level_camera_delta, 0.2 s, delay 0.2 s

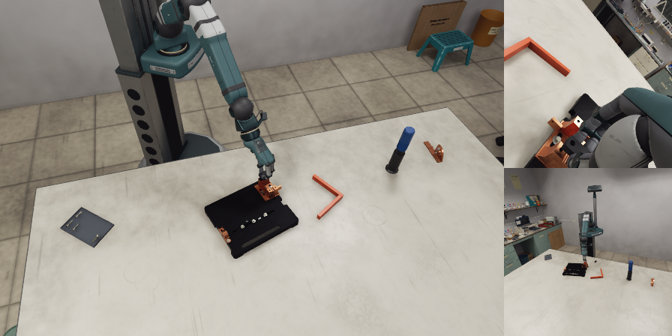R 44 953 785, -1 100 -3, 55 -2 -83, 11, tips 16 33 125, 24 60 126, 6 59 125. Base. Camera 1047, 0 76 65, 100 0 0

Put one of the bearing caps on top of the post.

R500502500500500500489t500508498i499496499m500496499 B500500500
